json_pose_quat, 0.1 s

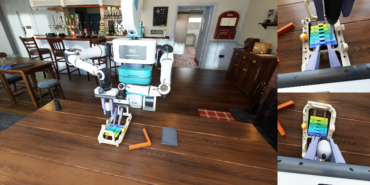R 457 -79 153, -1 0 -100, -1 -100 0, 34. L 421 -48 44, 64 -1 -77, -1 -100 0, 25. Base. Camera 1101 245 644, -88 -18 -45, -20 98 1
{"right": {"position": [0.457, -0.079, 0.153], "rotation": [0.001, -1.000, 0.004, 0.005], "gripper": 0.034}, "left": {"position": [0.421, -0.048, 0.044], "rotation": [0.002, 0.940, -0.004, 0.342], "gripper": 0.025}, "base": [0.000, 0.000, 0.000]}

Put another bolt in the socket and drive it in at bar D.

{"right": {"position": [0.458, -0.079, 0.153], "gripper": 0.024}}
